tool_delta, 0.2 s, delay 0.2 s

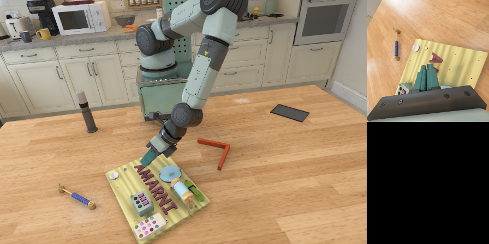R -158 508 561, -66 75 -2, 39 36 85, 6. Camera 575, -4 54 84, 100 7 0

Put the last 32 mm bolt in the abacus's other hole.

R525435532483469562494
